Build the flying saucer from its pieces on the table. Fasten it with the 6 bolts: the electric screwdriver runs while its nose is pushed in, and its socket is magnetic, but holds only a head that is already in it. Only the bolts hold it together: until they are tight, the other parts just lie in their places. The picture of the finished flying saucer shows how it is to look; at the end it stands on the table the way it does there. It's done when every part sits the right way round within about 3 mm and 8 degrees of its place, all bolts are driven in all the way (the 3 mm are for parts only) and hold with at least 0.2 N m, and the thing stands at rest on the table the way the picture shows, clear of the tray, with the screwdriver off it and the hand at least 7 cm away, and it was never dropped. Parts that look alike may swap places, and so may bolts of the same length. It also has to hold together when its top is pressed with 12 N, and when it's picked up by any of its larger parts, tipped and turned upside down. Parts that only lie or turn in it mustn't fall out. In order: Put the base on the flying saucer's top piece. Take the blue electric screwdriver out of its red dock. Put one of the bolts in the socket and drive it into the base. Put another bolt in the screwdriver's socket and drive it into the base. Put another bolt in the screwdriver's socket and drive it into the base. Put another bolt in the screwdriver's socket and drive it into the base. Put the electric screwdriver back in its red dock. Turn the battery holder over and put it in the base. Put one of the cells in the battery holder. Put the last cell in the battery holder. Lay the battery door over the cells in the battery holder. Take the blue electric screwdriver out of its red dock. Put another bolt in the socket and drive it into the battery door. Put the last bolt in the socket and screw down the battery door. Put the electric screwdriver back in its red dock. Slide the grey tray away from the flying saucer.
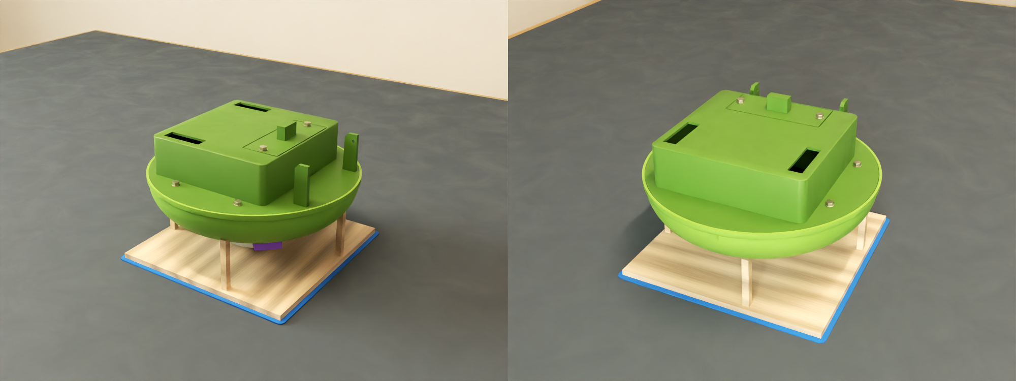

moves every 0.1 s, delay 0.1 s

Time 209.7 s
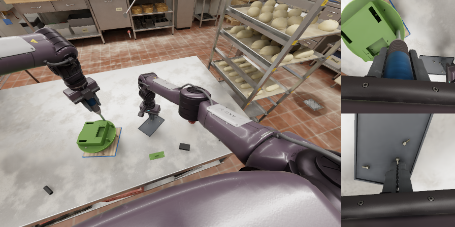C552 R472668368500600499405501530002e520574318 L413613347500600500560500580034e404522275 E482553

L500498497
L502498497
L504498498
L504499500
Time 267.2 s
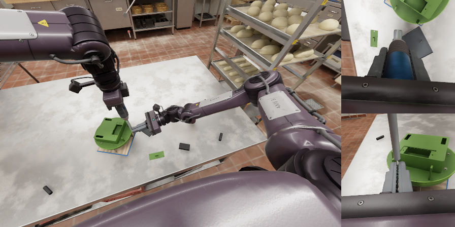C552 R454634327407522470469500595002e574566325 L455597328499600500473499596034e410506270 E482553

L500500499500518500500
L499500499500522500500
L499500498501524500500
L500500498501526500500
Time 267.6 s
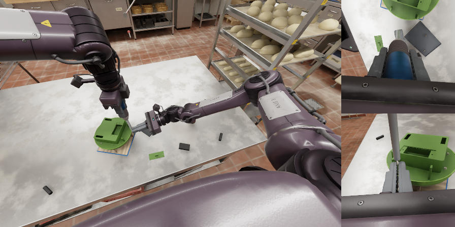C552 R454634328407522470469500595002e574566325 L455597328499600500501500600034e412505270 E482553

L500500498500527500500e506494499
L500500498500527500500
L500499498501527500500
L500499498500527500500
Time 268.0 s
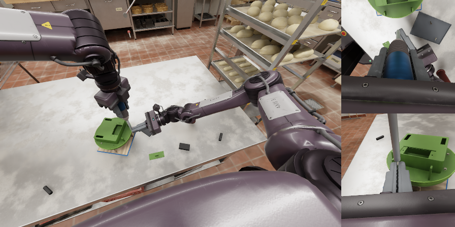C552 R454634328407522470469500595001e574566325 L455597328500600500540500592034e413503269 E482553

L499499499500527500500
L500499499500527500500e507494498
L500499499501527500500
L500499498501527500500
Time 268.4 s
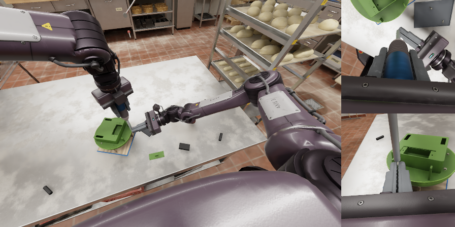C552 R454634328407522470469500595002e574566325 L455597328500600500577500563034e416499267 E482553

L499499499500527500500
L499499499500527500500
L499499499501527500500
L500499499501527500500e500501502
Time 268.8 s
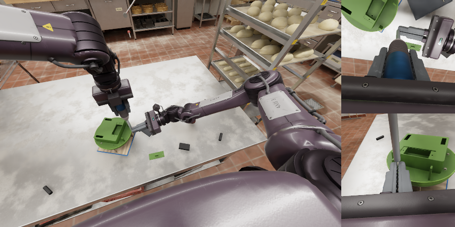C552 R454634328407522470469500595001e574566325 L455597328500600499595500531034e418498267 E482553

L500499498501526500500
L499499499500524500500
L500499499500522500500e499504503
L500499499501518500500
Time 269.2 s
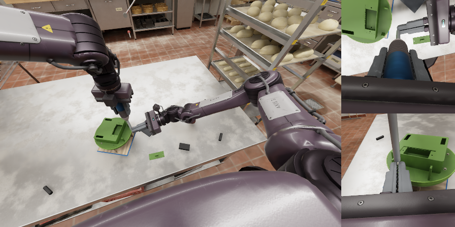C552 R454634328407522470469500595002e574566325 L455597328500600499599500488034e418498267 E482553

L500499499501507499500
L500499499501498499500
L500499499501497500500
L500499499
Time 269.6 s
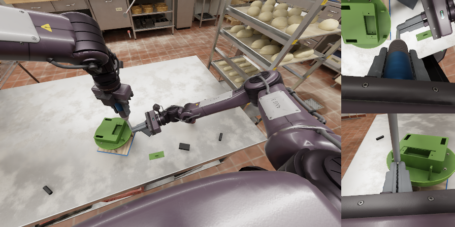C552 R454634328407522470469500595001e574566325 L455597328500600500598500479034e417498266 E482553

hold
hold
hold
hold
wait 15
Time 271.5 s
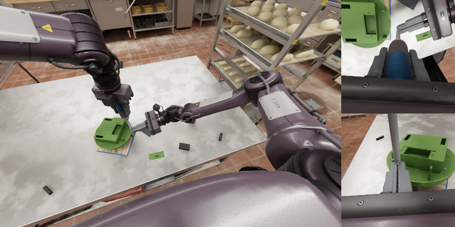C552 R454634328407522470469500595001e574566325 L455598328500600500598500480034e417498267 E482553

hold
hold
hold
hold
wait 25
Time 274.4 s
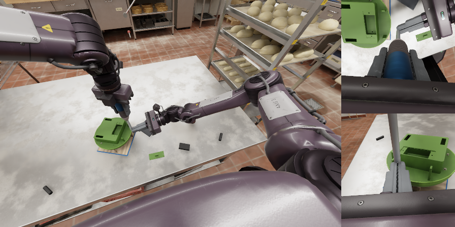C552 R454634328407521470469500595001e574566325 L455598328500600500598500480034e417498267 E482553

hold
hold
hold
hold
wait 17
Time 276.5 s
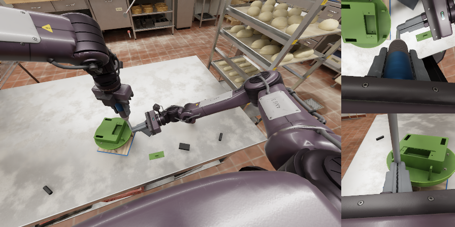C552 R454634328407521470469500595001e574566325 L455598328500600500598500480034e417498267 E482553

hold
hold
hold
hold
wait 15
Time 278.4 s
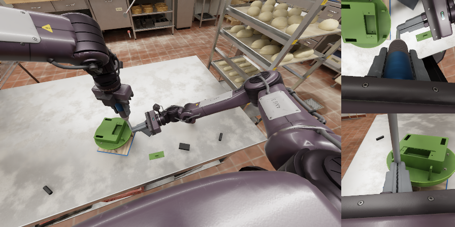C552 R454634328407521470469500595001e574566325 L455598328500600500598500480034e417498267 E482553

hold
hold
hold
hold
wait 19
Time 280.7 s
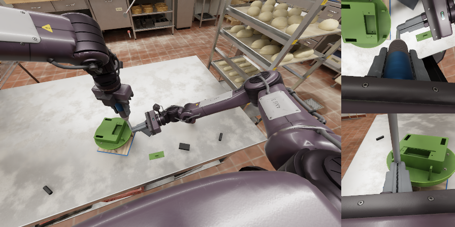C552 R454634328407521470469500595001e574566325 L455598328500600500598500480034e417498267 E482553

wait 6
R500500499500499500514
R500500498500499500508
hold
hold
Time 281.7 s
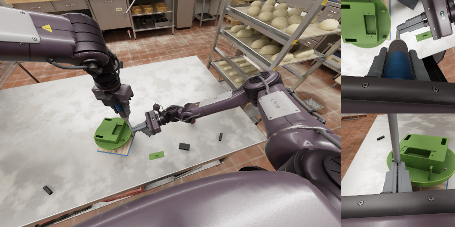C552 R454634328407521469469500595001e574566325 L455598328500600499598500480034e417498267 E482553

hold
hold
hold
hold
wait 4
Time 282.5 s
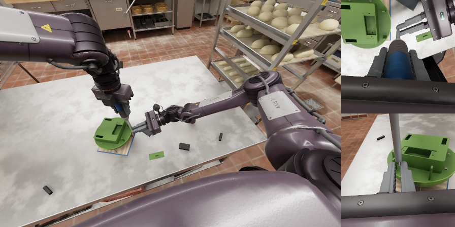C552 R454634327407521469469500595007e574566325 L455597328500600500598500480034e417498266 E482553

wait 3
R502499500 L500496498
R504498501 L500493498500499500500
R510498502501501498500 L498490498500496500500
R517499504501501494500 L496489496500491500500
R527502507501501487500e518480497 L493491493500482500500
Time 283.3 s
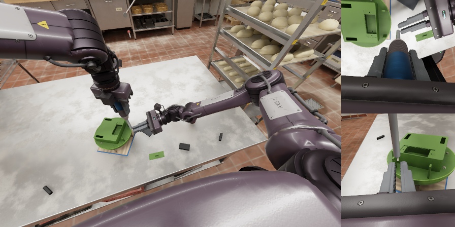C552 R458634328408524470469500595007e577563325 L454595328500600500599500484034e416497265 E482553

R536505509501501479500e524474494 L489494491500474500500
R543507511502503472500e524471493 L485499489500466500500
R548510512504504466500e519471493 L483503487500461500500
R552511513505505463500 L483504486500459500500e481510495
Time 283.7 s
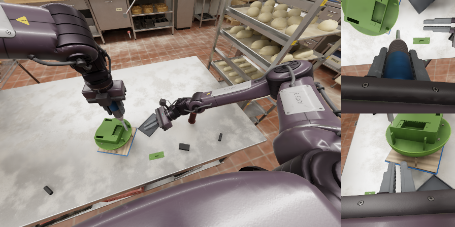C552 R471636333417549473473507596007e585554322 L450594325500600500598500520034e411499263 E482553

R553509514505507462500e499471500 L482503486500458500500
R553508515506508463500e492481503 L483504487500458500500
R555510514507508463500 L483506486500458500500
R550506514508507466500 L483503487500458500500
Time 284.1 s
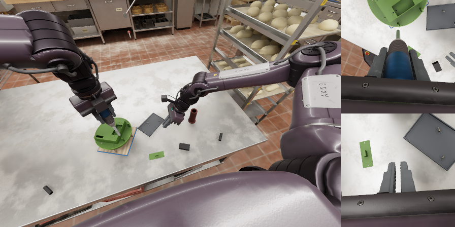C552 R495641339454587485489511599007e588543321 L442596319500600500566500575034e402503260 E482553

R545504511507507470500 L482503486500459500500
R533502508506505478500 L484505487500462500500e488510492
R521501506505503486500 L486507489500465500500
R511500503503502493500 L491511493499474500500
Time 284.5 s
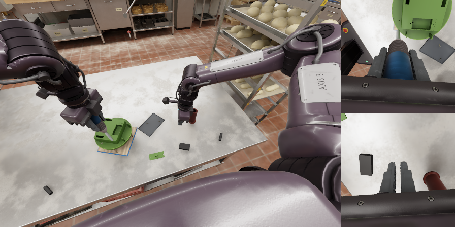C552 R515643345493600498501502600007e580536324 L435599314500600501510499599034e394508255 E482553

R504500501501501497500 L494515497500483500500
R501500499 L497518499500491501500
L500517501500497500500
R500499499 L501513501
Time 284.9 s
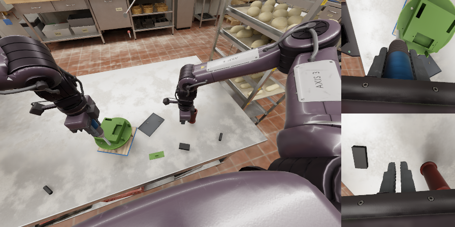C552 R518643346500600500503500600007e578535324 L432606312499600500481500598034e391513255 E482553

L500508500
L500503499
hold
hold
